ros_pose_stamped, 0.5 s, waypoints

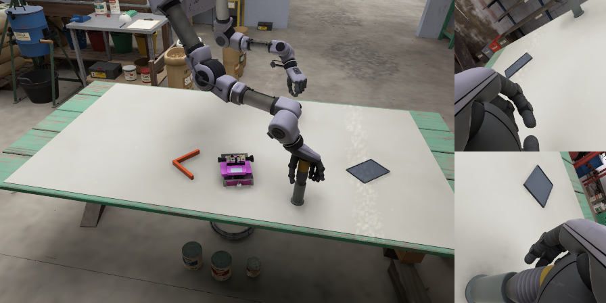R 622 -310 109, 13 -27 -95, 65 75 -12, 66, tips 15 6 124, 24 87 125, 5 87 125, -14 87 122, -37 88 109. L 421 270 121, 13 -11 -99, -75 64 -17, 1, tips 16 -34 109, 22 -58 110, 5 -43 74, -11 -40 66, -27 -38 59. Base. Camera 755 -1204 827, -35 74 -58, 90 43 1
right_pose: {position: {x: 0.6215, y: -0.3104, z: 0.1093}, orientation: {x: 0.339, y: 0.928, z: -0.105, w: 0.109}}
right_gripper: {position: 0.0659}
right_thumb: {thumb_x: 0.0148, thumb_y: 0.0063, thumb_z: 0.1243}
right_index: {index_x: 0.0242, index_y: 0.0873, index_z: 0.1254}
right_middle: {middle_x: 0.0050, middle_y: 0.0871, middle_z: 0.1254}
right_ring: {ring_x: -0.0144, ring_y: 0.0873, ring_z: 0.1219}
right_little: {little_x: -0.0366, little_y: 0.0879, little_z: 0.1094}
left_pose: {position: {x: 0.4212, y: 0.2703, z: 0.1209}, orientation: {x: -0.420, y: 0.904, z: -0.077, w: 0.036}}
left_gripper: {position: 0.0012}
left_thumb: {thumb_x: 0.0156, thumb_y: -0.0344, thumb_z: 0.1087}
left_index: {index_x: 0.0218, index_y: -0.0579, index_z: 0.1098}
left_middle: {middle_x: 0.0050, middle_y: -0.0433, middle_z: 0.0741}
left_ring: {ring_x: -0.0113, ring_y: -0.0402, ring_z: 0.0659}
left_little: {little_x: -0.0271, little_y: -0.0376, little_z: 0.0592}
base: {forward: 0.0000, left: 0.0000, turn_left: 0.000}

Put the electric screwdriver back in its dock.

right_pose: {position: {x: 0.6205, y: -0.3101, z: 0.1722}, orientation: {x: 0.339, y: 0.928, z: -0.105, w: 0.109}}
right_gripper: {position: 0.0658}
right_thumb: {thumb_x: 0.0149, thumb_y: 0.0064, thumb_z: 0.1243}
right_index: {index_x: 0.0243, index_y: 0.0870, index_z: 0.1254}
right_middle: {middle_x: 0.0050, middle_y: 0.0869, middle_z: 0.1254}
right_ring: {ring_x: -0.0144, ring_y: 0.0873, ring_z: 0.1218}
right_little: {little_x: -0.0370, little_y: 0.0879, little_z: 0.1098}
left_pose: {position: {x: 0.4211, y: 0.2702, z: 0.1209}, orientation: {x: -0.420, y: 0.904, z: -0.077, w: 0.036}}
left_gripper: {position: 0.0014}
left_thumb: {thumb_x: 0.0156, thumb_y: -0.0344, thumb_z: 0.1088}
left_index: {index_x: 0.0218, index_y: -0.0579, index_z: 0.1099}
left_middle: {middle_x: 0.0050, middle_y: -0.0433, middle_z: 0.0742}
left_ring: {ring_x: -0.0114, ring_y: -0.0402, ring_z: 0.0660}
left_little: {little_x: -0.0271, little_y: -0.0377, little_z: 0.0588}
base: {forward: 0.0002, left: -0.0001, turn_left: 0.000}
